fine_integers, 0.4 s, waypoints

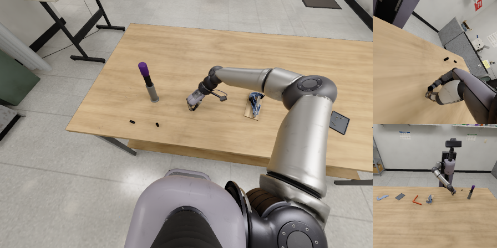R 464 19 26, 5 3 -100, -55 83 0, 1, tips 12 31 105, 13 52 106, 6 38 53, -9 36 47. Base. Head 8 64. Camera 112 7 566, 43 6 -90, 14 -99 0
46431,1925,2601,-8939,29575,208,84,1235,3133,10481,1326,5186,10629,551,3768,5279,-853,3578,4713,0,0,0,1378,11175

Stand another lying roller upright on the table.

46754,2284,2638,-5907,32533,-546,0,1316,4130,10191,1444,4067,10276,550,3769,5268,-850,3506,4734,-2,-8,-1,1378,11175
